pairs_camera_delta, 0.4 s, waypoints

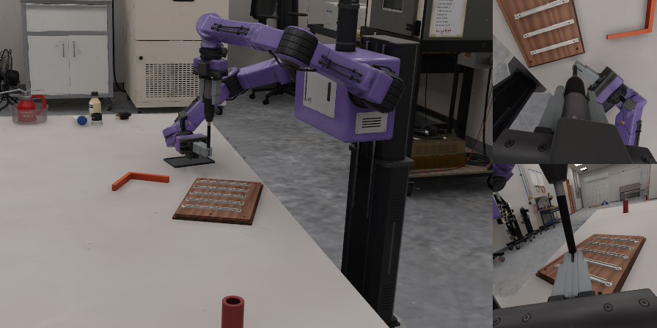R -121 -39 2062, 54 27 -80, -84 13 -53, 2. L -109 -193 2007, -4 95 29, -84 -19 50, 32. Base. Camera 667, 4 -96 -29

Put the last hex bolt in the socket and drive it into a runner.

R: position x=+0 y=+0 z=+0 rotation rx=+0.0 ry=+0.1 rz=-0.1 grip=+14 | L: position x=+1 y=+0 z=+0 rotation rx=+0.0 ry=+0.0 rz=+0.0 grip=-10 | base forward=+0 left=+0 turn_left=+0.0
